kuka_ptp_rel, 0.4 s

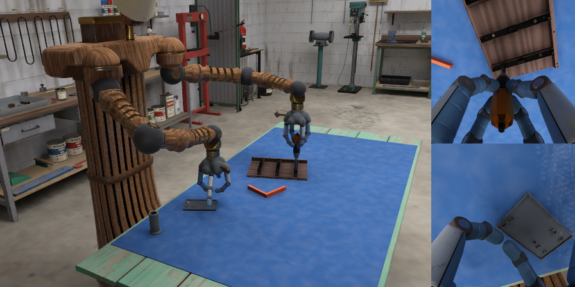R joints 33 79 -111 122 69 -78 -108, 488 -42 50, 0 0 -100, -93 -36 0, 6, tips 0 -13 163, 145 0 158, 0 13 163, -146 0 157. L joints 59 82 -90 93 82 -88 -12, 721 403 179, 3 -2 -100, -71 71 -4, 24, tips 0 20 179, 22 0 178, 0 -24 179, -22 0 178. Torso joints 315. Base. Camera 1338 -1448 866, -48 81 -33, 87 50 -3

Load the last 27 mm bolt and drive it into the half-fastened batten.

R: PTP_REL {A1 1.34, A2 -0.76, A3 -1.73, A4 0.63, A5 -3.79, A6 1.51, A7 0.40}
R: GRIP(5.7)
L: PTP_REL {A1 -0.03, A2 -0.09, A3 -0.06, A4 -0.01, A5 -0.10, A6 0.05, A7 0.03}
L: GRIP(9.6)
